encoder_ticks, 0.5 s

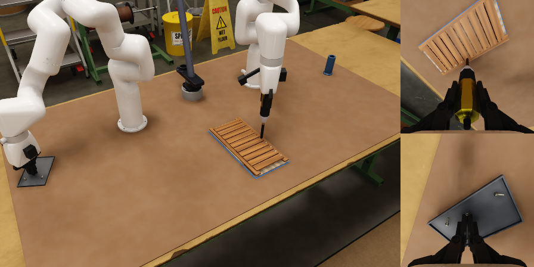R joints -40 19 -36 136 21 31 57, 153 -755 28, 0 0 -100, -50 87 0, 3. L joints 12 1 23 118 -2 61 -84, 445 61 210, 0 1 -100, -87 50 0, 33. Camera 1214 -668 900, -67 39 -64, 51 86 -1
1596,2261,1637,3592,2293,2398,2699,3,2190,2063,2309,3395,2030,2740,1095,33

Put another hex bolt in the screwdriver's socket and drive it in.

1596,2261,1637,3592,2293,2398,2699,0,2191,2066,2309,3405,2029,2727,1097,0
